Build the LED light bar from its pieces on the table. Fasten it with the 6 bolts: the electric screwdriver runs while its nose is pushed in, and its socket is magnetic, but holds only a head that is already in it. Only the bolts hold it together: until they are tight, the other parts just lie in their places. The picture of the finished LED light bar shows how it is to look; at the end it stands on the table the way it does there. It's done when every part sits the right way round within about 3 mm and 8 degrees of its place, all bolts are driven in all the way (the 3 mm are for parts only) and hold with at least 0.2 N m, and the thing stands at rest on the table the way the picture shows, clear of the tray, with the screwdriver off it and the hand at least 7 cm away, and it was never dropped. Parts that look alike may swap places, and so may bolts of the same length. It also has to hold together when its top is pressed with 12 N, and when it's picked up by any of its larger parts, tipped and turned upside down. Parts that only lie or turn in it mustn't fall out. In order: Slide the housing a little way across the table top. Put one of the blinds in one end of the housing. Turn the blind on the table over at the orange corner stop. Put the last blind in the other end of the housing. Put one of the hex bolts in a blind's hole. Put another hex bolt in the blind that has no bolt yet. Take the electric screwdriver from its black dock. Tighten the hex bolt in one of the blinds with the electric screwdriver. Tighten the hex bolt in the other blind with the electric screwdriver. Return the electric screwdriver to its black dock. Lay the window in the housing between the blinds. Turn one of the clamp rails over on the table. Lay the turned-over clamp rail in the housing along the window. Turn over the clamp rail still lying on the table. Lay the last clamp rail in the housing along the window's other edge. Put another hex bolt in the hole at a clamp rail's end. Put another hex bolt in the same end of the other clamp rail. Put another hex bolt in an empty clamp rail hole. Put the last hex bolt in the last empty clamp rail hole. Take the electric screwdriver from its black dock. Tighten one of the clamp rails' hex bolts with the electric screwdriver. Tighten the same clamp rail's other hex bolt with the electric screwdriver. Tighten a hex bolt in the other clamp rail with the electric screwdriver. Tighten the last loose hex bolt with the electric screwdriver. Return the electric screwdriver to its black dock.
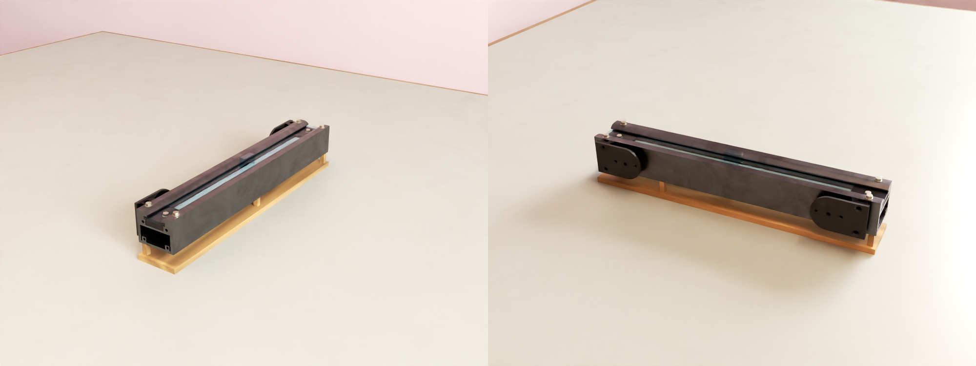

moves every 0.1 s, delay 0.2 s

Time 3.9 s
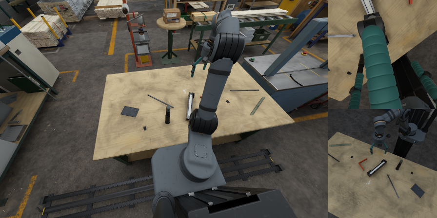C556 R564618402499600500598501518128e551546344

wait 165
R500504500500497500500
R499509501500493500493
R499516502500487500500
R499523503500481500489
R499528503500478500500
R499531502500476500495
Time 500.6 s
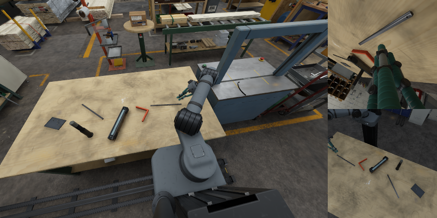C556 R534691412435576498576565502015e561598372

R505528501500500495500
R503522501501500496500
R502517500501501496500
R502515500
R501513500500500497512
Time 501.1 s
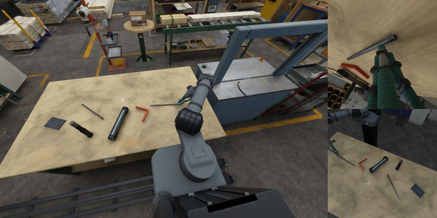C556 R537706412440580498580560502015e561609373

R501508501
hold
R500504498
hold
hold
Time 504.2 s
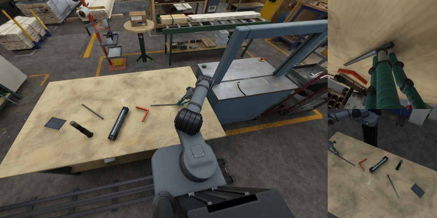C556 R538711413444583499583556502025e560611373

hold
hold
hold
hold
hold
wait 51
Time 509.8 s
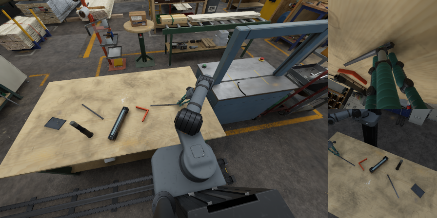C556 R538711413444583499583556502025e560611373

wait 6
R500502498
R501495498
R502487498500499499504
R497475499502497497500
R487471499503494493500
R473480499505490488500
R462492498506486484500
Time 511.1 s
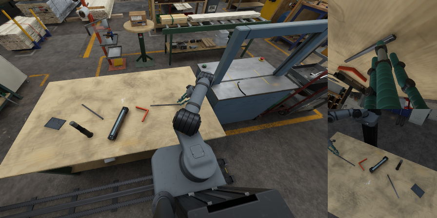C556 R537704412447584500584553505032e557604373

R456498498506484482500
R456499499506484482504
R455499499505483482500e436488491
R456499499503483482505
R458502499502484483500
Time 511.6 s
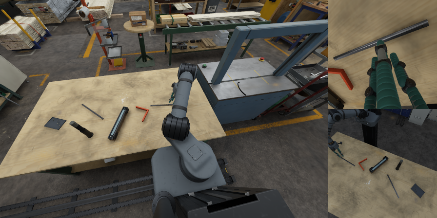C556 R517700411474597500591524534035e530589370

R465507499502486485500
R478516499501491490500
R491522499
R498521499500499499500
R500514500
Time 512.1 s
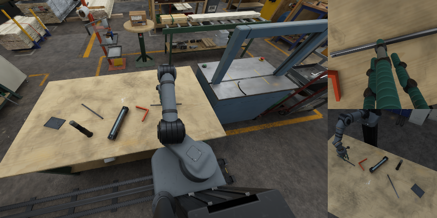C556 R499703410500600500583501555037e503588367

R500510500
R500508499
R500507500
R500506501500500500483
hold
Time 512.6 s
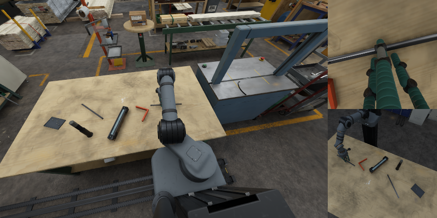C556 R499710410500600500583500556037e502595368

hold
R499500500
hold
hold
R500500500500500500496
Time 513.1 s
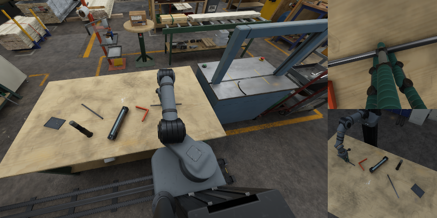C556 R499712410500600500583500555022e502596369

hold
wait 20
R500499500
R500492499
R499482499
R500469499
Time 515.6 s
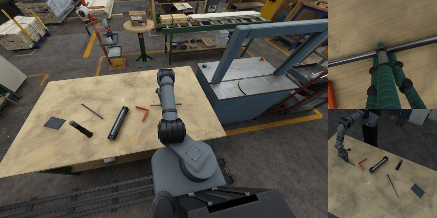C556 R499712410500600500583500556022e502596368

R499460498500499500500
R489459493499495500500
R477467486499491500500
R465480480500487500500
R458492475500484500500
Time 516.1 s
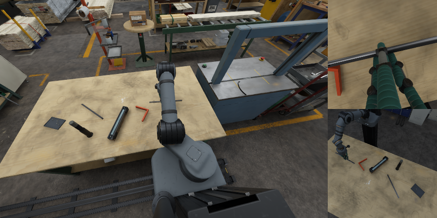C556 R497695408499600500582500558022e501582364

R456497474499482500500
R457498477499483501500
R458499476500483501500
R458499475500483501500
R458498474500483501500
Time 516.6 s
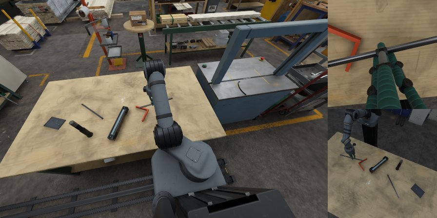C556 R476689396499600500561501579022e487575354

R457498474500483501500e473498479
R456498474501483501500
R457498474501483500500
R458497474501482500500
R458495475500483501500
